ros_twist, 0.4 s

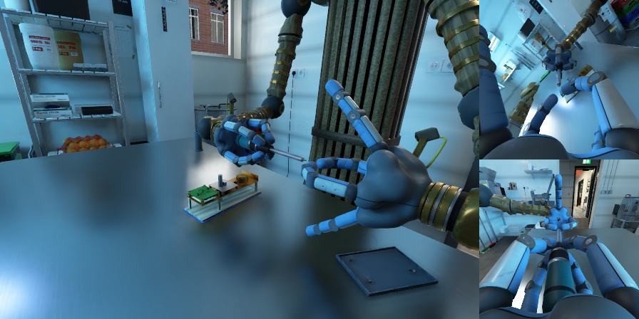R 581 132 204, 1 100 -1, 70 -1 -71, 24, tips 0 -21 178, 20 1 178, -2 23 178, -23 -1 178. L 582 278 201, 0 -100 0, -100 0 -1, 14, tips 0 17 163, 146 0 158, 0 -17 163, -146 0 158. Base. Camera 945 519 345, -57 -76 -32, -80 60 1

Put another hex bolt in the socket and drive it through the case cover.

right_twist: {linear: {x: 0.000, y: -0.005, z: 0.000}, angular: {x: 0.00, y: 0.00, z: 0.00}}
right_gripper: {position: 0.009}
right_thumb: {thumb_x: 0.000, thumb_y: 0.000, thumb_z: 0.000}
right_index: {index_x: -0.003, index_y: -0.002, index_z: -0.003}
right_middle: {middle_x: 0.000, middle_y: 0.000, middle_z: 0.000}
right_ring: {ring_x: 0.000, ring_y: 0.002, ring_z: -0.002}
left_twist: {linear: {x: -0.002, y: 0.001, z: -0.002}, angular: {x: 0.02, y: 0.04, z: 0.00}}
left_gripper: {position: 0.009}
left_thumb: {thumb_x: 0.000, thumb_y: -0.009, thumb_z: -0.005}
left_index: {index_x: -0.005, index_y: 0.000, index_z: 0.004}
left_middle: {middle_x: 0.000, middle_y: 0.011, middle_z: -0.008}
left_ring: {ring_x: 0.002, ring_y: 0.000, ring_z: 0.003}
cmd_vel: {linear: {x: 0.000, y: 0.000}, angular: {z: 0.000}}
